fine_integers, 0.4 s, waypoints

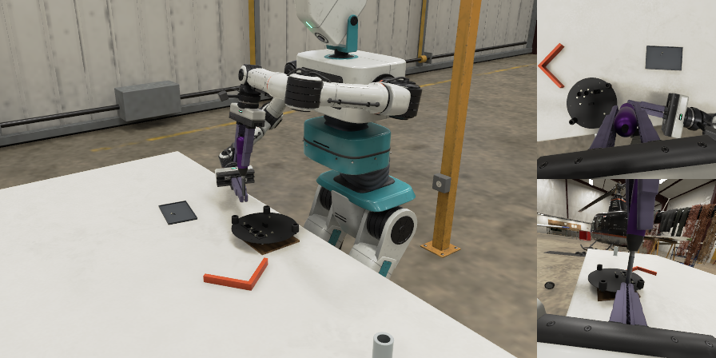R 367 -100 75, 29 95 -14, 96 -30 0, 2. L 373 -89 204, 17 1 -99, 5 -100 0, 33. Base. Camera 1081 1237 751, -48 -79 -38, -85 52 -2
36684,-9958,7451,-15427,-11347,-13410,249,37348,-8881,20400,-31232,-778,-2712,3319,0,0,0

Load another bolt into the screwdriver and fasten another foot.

36754,-9851,7668,-15439,-11334,-13454,42,37358,-8850,20656,-31300,-793,-2806,2314,-1,4,4
